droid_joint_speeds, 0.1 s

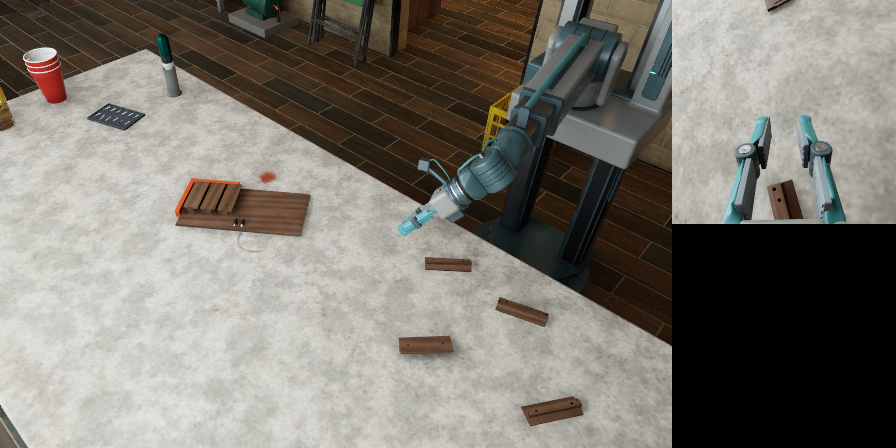R joints -8 85 44 44 -42 -63 -87, 696 -49 75, 47 -54 -70, -88 -39 -28, 26. Torso joints 555. Base. Camera 1471 478 936, -53 -51 -68, -69 72 0

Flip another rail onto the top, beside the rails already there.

[-0.53, -0.12, -0.010, -0.010, -0.48, -0.34, -0.03, 0.73, 0.000, 0.000, 0.000, 0.00]
